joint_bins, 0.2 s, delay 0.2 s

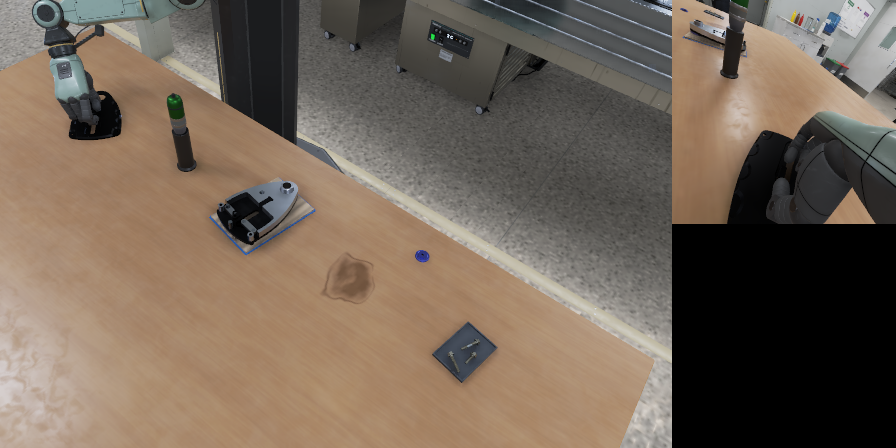R joints 109 32 52 38 -93 -85, 27 -539 12, 8 18 -98, 93 -36 1, 14, tips 22 33 129, 23 80 130, 8 52 90, -14 48 79. Torso joints 670. Base. Camera 1300 -622 998, -52 37 -77, 50 86 7

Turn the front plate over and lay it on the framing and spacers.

128 128 127 128 129 127 32 128 128 128 128 128 128 128 128 128 128 128 128 128 128 128 128
